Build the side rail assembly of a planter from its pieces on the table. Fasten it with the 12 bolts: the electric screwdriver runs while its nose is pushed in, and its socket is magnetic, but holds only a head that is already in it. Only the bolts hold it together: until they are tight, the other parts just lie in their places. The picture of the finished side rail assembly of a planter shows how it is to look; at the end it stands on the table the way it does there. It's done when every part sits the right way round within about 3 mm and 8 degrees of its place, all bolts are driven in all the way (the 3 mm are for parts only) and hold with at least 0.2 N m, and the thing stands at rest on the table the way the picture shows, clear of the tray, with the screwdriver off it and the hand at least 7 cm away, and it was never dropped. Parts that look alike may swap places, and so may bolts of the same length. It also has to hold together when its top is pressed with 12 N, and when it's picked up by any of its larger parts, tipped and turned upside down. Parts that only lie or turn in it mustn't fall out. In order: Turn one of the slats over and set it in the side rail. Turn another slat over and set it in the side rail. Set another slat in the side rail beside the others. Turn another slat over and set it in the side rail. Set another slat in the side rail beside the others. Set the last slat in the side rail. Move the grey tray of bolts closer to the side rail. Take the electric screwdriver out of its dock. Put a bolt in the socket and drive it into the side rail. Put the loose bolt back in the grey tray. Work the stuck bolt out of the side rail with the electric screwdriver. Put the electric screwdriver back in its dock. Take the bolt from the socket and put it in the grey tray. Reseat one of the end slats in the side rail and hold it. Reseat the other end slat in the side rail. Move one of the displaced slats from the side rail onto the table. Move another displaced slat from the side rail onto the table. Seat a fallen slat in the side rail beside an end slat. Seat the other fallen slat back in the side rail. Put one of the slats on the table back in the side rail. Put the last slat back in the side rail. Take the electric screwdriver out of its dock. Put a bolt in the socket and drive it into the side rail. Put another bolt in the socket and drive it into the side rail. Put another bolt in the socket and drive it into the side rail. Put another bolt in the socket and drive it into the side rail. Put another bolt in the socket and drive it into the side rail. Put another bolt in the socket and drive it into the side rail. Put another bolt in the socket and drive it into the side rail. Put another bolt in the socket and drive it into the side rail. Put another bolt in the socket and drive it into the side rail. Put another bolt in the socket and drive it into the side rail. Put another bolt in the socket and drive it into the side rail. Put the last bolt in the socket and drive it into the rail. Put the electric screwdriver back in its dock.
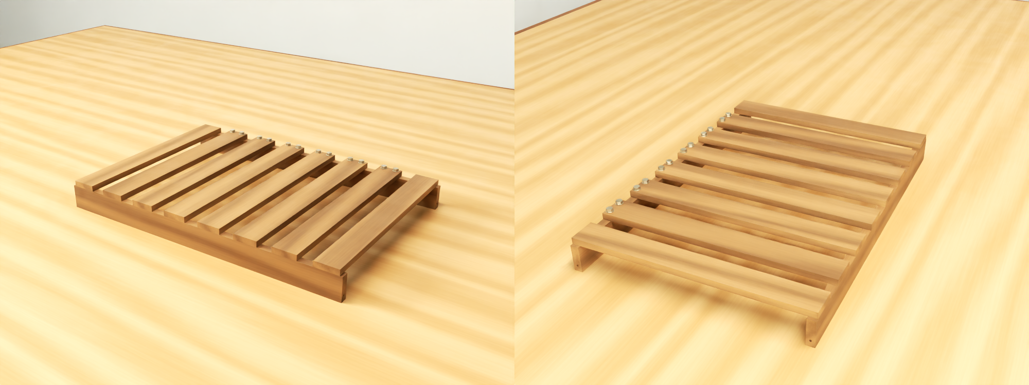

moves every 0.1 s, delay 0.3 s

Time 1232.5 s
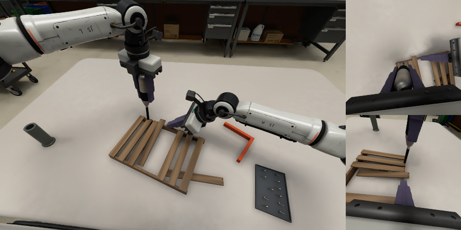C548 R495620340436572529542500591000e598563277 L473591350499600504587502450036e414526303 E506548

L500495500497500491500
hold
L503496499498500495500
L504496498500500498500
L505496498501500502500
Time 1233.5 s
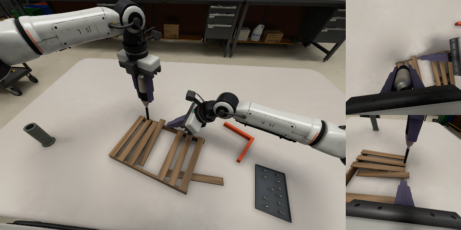C548 R495620340436572529542501591000e598563277 L473591350500600504586502450036e413526303 E506548

L498497501500500499500
L497496501498501495500
L498495501497501493500
L499495500496500491500
L500494499497500492500
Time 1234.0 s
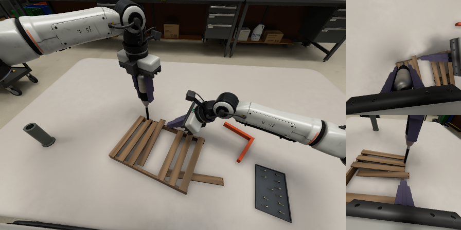C548 R496620340436572529542501591000e598563277 L473591350501600503587500450036e413526303 E506548

L501494499497500493500
L503495499498500495500
L504495498499499498500
L504495497501499502500
L504495497502500505500
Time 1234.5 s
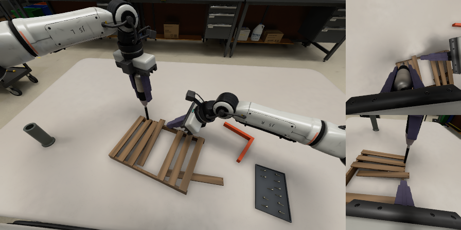C548 R495620340436571529542501591000e598563277 L471591350505600501586496449036e411527302 E506548

L502495498502500506500
L501496499503500506500
R502518498
L499497500501501502500
L498497501499501499500
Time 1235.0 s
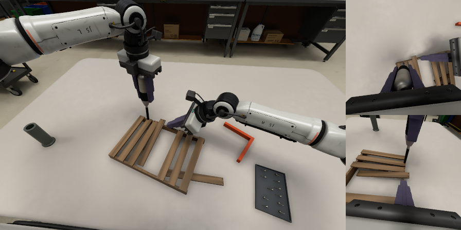C548 R496620340436572529542501591000e598563277 L473591349500600504587502450036e413526303 E506548

L497497501498501496500
L498496501497500493500
L499495501496500491500
L500495500497500492500
hold
